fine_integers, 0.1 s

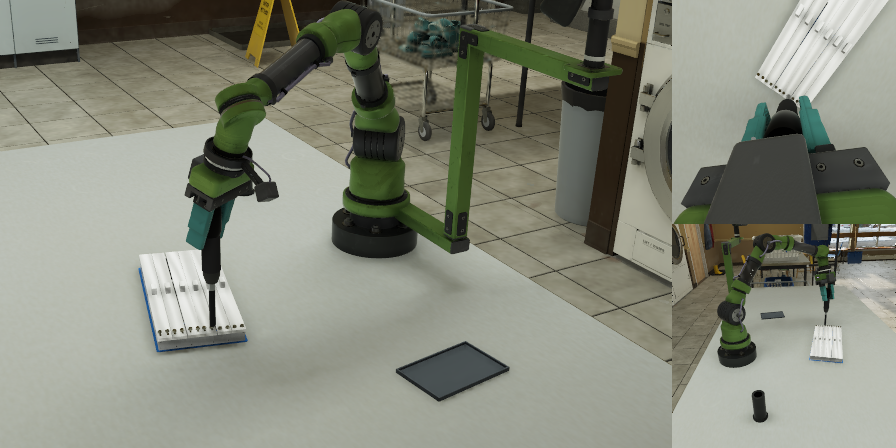R 447 218 950, 15 -26 -95, -86 -50 0, 37. Camera 950 1445 1538, -47 -79 -40, -87 50 3
44713,21818,94993,25688,-14765,3976,3660

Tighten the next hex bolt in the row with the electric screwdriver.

44621,21714,94594,25667,-14749,3957,0
